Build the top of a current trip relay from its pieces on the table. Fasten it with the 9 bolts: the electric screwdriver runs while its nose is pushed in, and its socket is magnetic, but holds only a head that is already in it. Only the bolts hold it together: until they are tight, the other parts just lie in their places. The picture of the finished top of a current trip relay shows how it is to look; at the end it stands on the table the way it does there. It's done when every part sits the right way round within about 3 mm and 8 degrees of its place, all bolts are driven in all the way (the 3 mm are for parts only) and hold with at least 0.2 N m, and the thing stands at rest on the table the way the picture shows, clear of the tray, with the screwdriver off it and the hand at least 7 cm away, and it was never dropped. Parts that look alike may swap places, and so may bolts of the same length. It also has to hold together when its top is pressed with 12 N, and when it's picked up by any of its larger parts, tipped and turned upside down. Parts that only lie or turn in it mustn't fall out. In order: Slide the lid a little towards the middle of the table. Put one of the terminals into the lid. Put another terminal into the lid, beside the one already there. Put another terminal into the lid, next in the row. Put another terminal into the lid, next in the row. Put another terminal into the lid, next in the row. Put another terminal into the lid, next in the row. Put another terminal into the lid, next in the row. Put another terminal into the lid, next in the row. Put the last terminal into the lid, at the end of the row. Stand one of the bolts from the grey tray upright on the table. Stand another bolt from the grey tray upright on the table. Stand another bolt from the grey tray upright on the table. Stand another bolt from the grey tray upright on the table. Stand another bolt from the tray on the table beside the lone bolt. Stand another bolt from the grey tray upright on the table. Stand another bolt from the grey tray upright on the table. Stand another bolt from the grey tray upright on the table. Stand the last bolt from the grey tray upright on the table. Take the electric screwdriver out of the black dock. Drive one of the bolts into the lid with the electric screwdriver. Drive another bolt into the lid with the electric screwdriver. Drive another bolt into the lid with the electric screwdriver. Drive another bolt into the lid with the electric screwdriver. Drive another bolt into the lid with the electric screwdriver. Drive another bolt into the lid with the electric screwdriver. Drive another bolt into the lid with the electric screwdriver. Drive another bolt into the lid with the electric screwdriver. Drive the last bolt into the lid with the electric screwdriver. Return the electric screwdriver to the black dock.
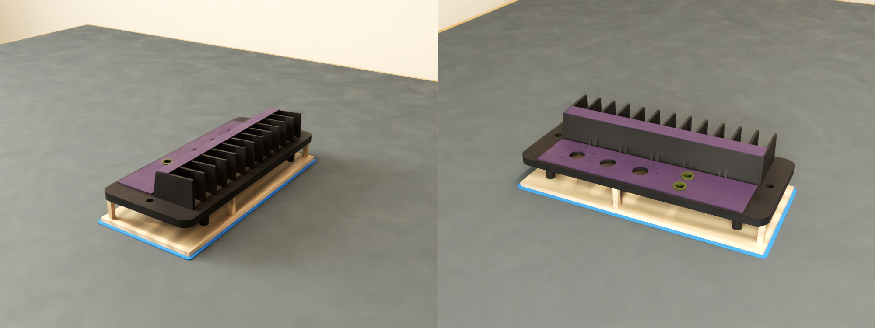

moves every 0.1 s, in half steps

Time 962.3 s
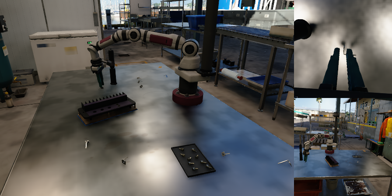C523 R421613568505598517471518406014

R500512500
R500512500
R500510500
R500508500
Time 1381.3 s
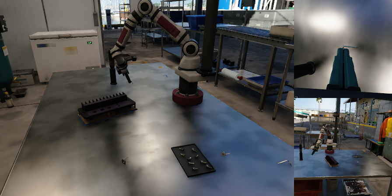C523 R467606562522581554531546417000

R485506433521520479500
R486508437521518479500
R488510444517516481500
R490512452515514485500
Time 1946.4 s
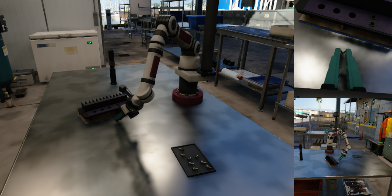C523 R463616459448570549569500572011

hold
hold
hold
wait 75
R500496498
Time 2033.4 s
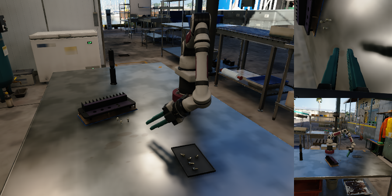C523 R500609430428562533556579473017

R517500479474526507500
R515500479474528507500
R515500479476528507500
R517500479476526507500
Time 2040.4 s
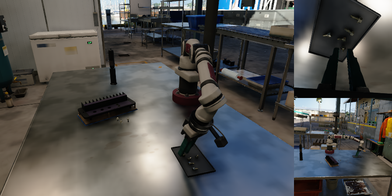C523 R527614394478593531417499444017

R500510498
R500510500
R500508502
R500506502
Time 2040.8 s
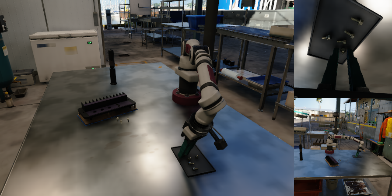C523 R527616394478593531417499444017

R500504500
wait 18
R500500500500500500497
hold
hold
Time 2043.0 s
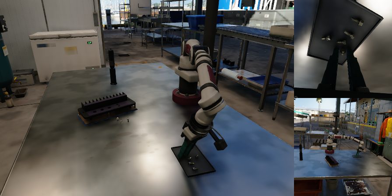C523 R527616394478593531417499444017

hold
R500500500500500500497
hold
R500500500500500500497
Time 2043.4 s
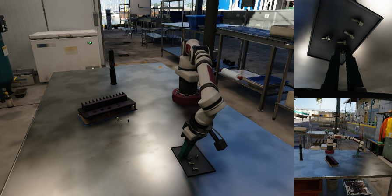C523 R527616394478593531417499444011

hold
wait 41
R500494500
R500486500
R496476504
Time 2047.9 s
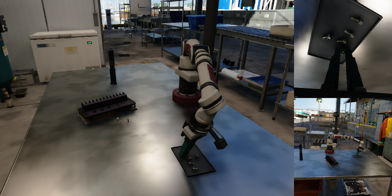C523 R527615394478593531417499444011

R492468510496502500500
R481470527492506498500
R470476543488510498500
R460478558482512499500
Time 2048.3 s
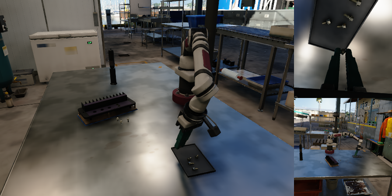C523 R523609400480594526415497447011

R453478568480514499500
R449480576478516499500
R447480580476518499500
R447478580476518499500
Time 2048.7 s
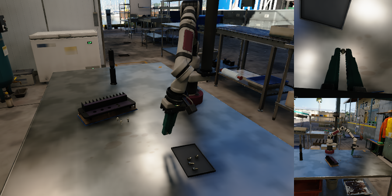C523 R513605416483598511410489458011

R445478578478518499500
R445478580478518499500
R445478582478516499500
R447474582478516501500
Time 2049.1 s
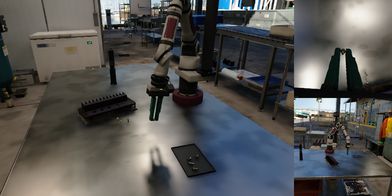C523 R502600433485599494405484473011

R447472582478518501500
R447472580478518499500
R445472580478516499500
R443474580476516501500
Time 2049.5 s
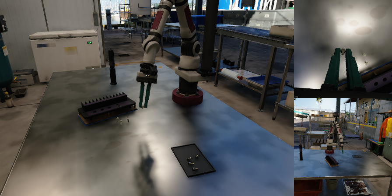C523 R492595448485597480403482486011

R441478580476518501500
R439480582478518499500
R437482584478518499500
R441486582476518501500
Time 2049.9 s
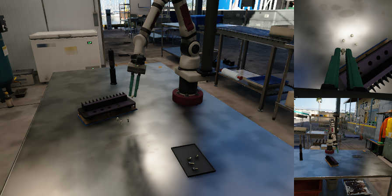C523 R480590466482592464402482502011

R441488580476518501500
R441492580476518501500
R441498582476518501500
R441506582476518501500
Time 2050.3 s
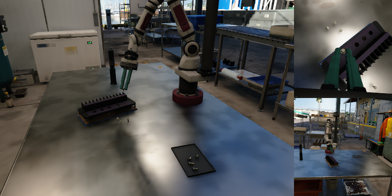C523 R467588486476582448403485520011

R441512584476518499500
R439518582476516499500
R439524582476516501500
R443532580476518501500
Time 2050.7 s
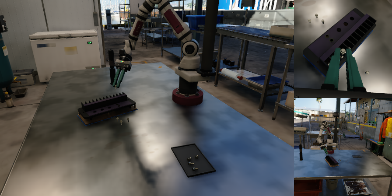C523 R455592504471572437406492534011

R447540578478518501500
R453546568480516501500
R458548560482514501500
R468548545488510502500
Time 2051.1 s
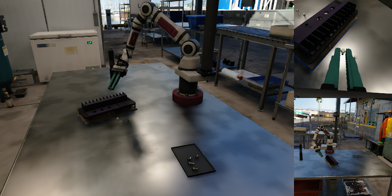C523 R446600517465562430410498544011

R477548533492508502500
R487544521
R494538510
R498530504
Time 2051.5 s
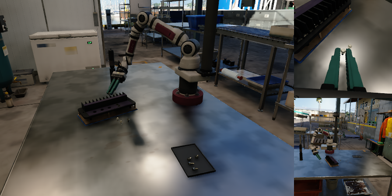C523 R442611523461558428412500548011

R498522502
R498518500
R498514500
R500512500
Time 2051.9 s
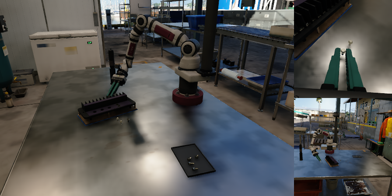C523 R442615523461558429412500548011

R500508500
R500506500
R500504500
hold
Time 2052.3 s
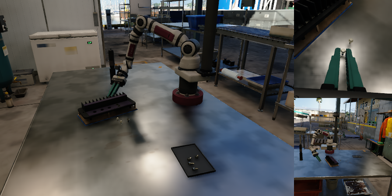C523 R442616523461558429412500548011

R500502500
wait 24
R500500500500500500508
hold
hold
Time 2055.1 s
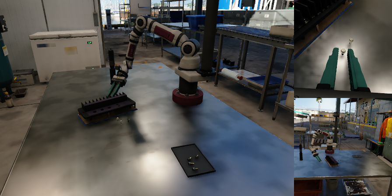C523 R442616523461558429412500548019

hold
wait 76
R500496502
R502490504
R506478506
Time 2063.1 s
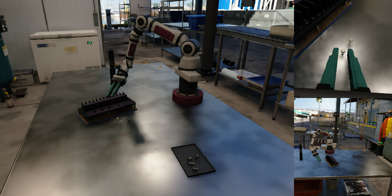C523 R443615524461558429412500548019

R510468508500498500497
R514454499502494500500
R516440489502492502497
R525438471504484506497
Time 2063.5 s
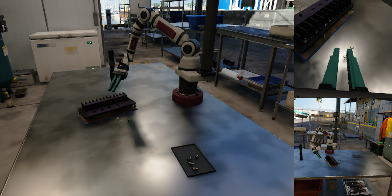C523 R446604523463559429411497545013

R534442451508476508500
R544454434510472510497
R551468424510468510500
R551478422512464512500
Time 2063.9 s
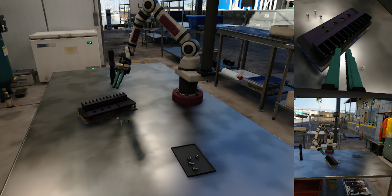C523 R455595509473563428404488525010

R551482422512464512500
R549486422512464512500
R549490422512464512500
R549492422512466510500
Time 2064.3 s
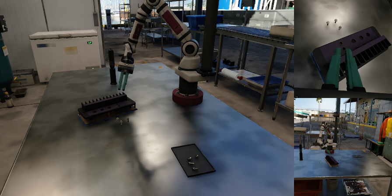C523 R465592492485569429403478498010

R549494422512466510500
R547498422512466512500
R547500424512466512500
R549502422512464512500
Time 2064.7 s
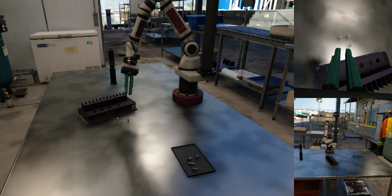C523 R475592476496576435408471472010

R549502422512464510500
R549504422510466510500
R549506422510466512500
R549506424512466512500
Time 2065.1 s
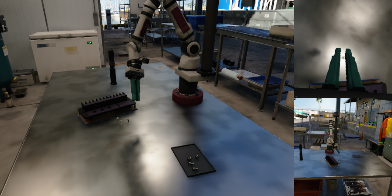C523 R484593461504581442419468451010

R549508424512466512500
R549510422512466512500
R549510422512466512500
R551510422510466510500
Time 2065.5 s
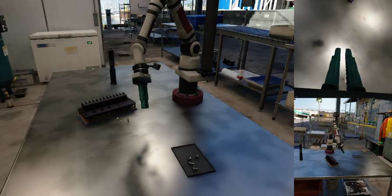C523 R494595444509588453437469429010

R549510422510466510500
R549510422512466512500
R551512424512466512500
R551512424512466512500
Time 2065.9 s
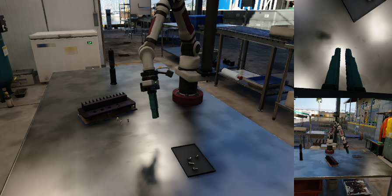C523 R506598426512593467462473411010

R551512422510468512500
R553514420510468510500
R553514418512466510500
R551514418512466512500
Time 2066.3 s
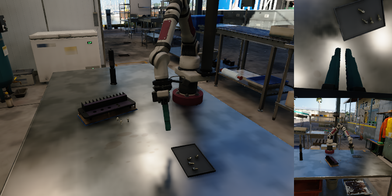C523 R517600409511597479487481403010

R549516418510466512500
R549516418510468512500
R549516420512468512500
R547518426510468510500
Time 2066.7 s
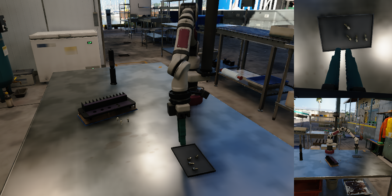C523 R527604392506599492512491401010

R544518434508470510500
R536518443506476508500
R528520453506480506500
R521522465504484506500
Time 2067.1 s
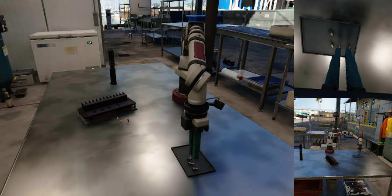C523 R534607381502600499529499404010

R515524475502490504500
R509524484500494502500
R506522490500496500500
R502518494
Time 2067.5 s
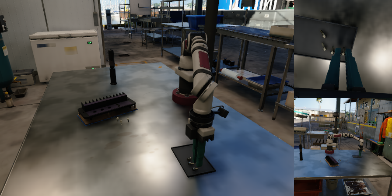C523 R536612378500600500533500406010

R500514496
R500512498
R500508500
hold
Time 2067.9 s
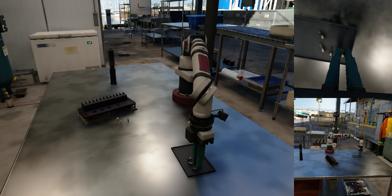C523 R536614378500600500533500406010

hold
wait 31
R500502500
R500506500
R500508500
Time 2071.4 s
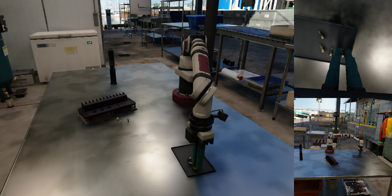C523 R536615378500600500533500406010

R500508500
R500508498
R500508498
R500506500
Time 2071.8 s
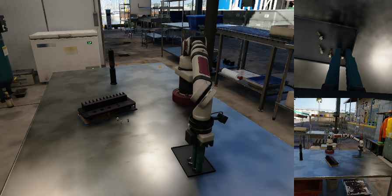C523 R536617378500600500533500406010

hold
hold
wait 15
R500500500500500500497
hold
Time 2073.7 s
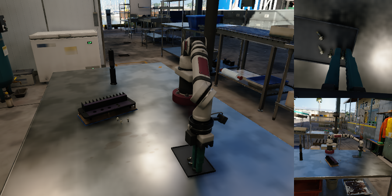C523 R536617378500600500533500406010

hold
R500500500500500500497
hold
hold
R500500500500500500506
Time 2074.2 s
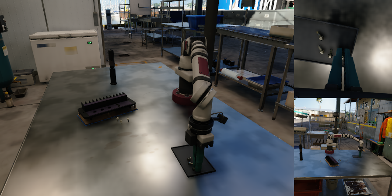C523 R536617378500600500533500406004

hold
hold
hold
hold
hold
R500500500500500500506
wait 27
R500494500
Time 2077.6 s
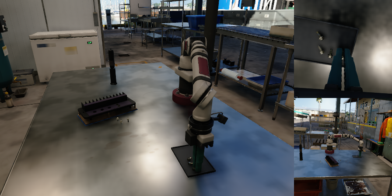C523 R536617378500600500533500406004

R500484502
R502474508
R503468520
R506474544502502502500
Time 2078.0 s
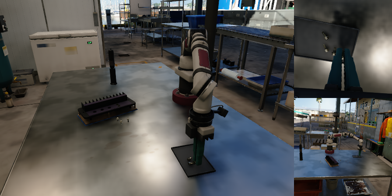C523 R536611381500600499533499406004

R507484566502504502500
R507494574502504502500
R505500572502504500500
R504504560502504500500
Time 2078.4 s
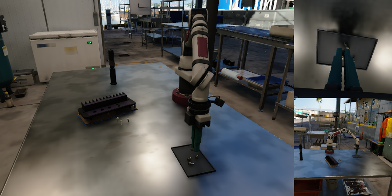C523 R538610395499600499530499405004

R504508548502504500500
R503514536502504500500
R503518526
R501518514
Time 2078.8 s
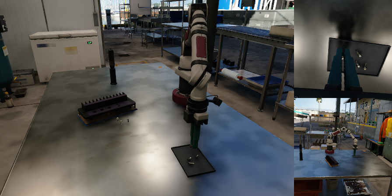C523 R538613402499600499528500404004

R500516506
R500514502
R500512502
R498508502
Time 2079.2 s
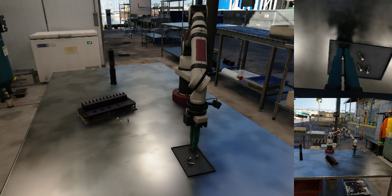C523 R538616403499600500528500404004

R498506500
R500504500
R500502500
hold
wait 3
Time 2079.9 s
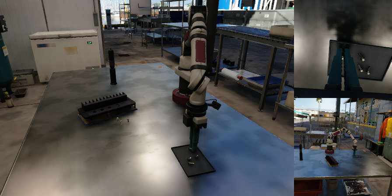C523 R538617403499600500528500404004

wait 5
R500500500500500500514
R500500500500500500509
hold
hold
